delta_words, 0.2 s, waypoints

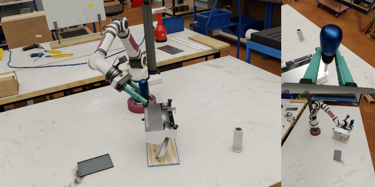R -28 494 938, 75 54 -39, -46 0 -89, 30. Camera 818, -4 45 89, 99 10 0

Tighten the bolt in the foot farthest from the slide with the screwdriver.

R right 28 up 20 near 3 ccw 4 close 30
